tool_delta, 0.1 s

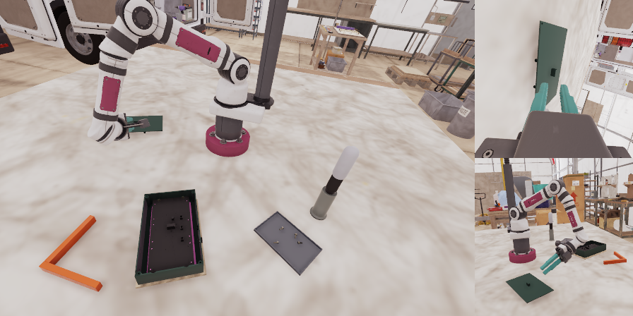R -344 430 692, -15 43 89, -15 -90 41, 20. Camera 1258, 6 62 78, 99 -10 0

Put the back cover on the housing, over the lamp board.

R501511508519484491500
